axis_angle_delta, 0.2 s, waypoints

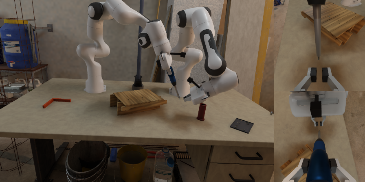R 506 163 297, 7 40 -91, 97 -25 -3, 37. L 525 267 145, -19 -83 -53, -97 22 0, 10. Camera 1473 -35 515, -94 2 -33, 0 100 5

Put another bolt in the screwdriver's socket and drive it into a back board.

right position: -1.0 -1.9 1.4; rotation: -0.88 0.44 0.17 0.6; gripper: 2.7
left position: 0.3 2.5 0.4; rotation: 0.27 -0.08 -0.96 12.5
